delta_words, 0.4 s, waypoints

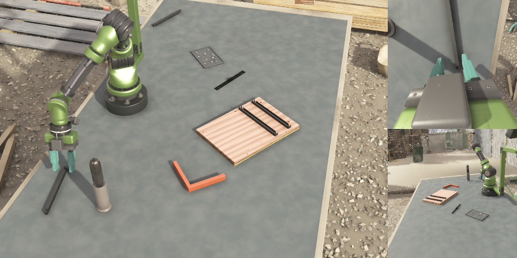R -447 1160 1135, -4 94 -34, -99 0 12, 45. Camera 1203, -1 66 75, 100 2 0

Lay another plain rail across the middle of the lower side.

R left 3 down 6 away 7 tipaway 11 tipright 2 close 20
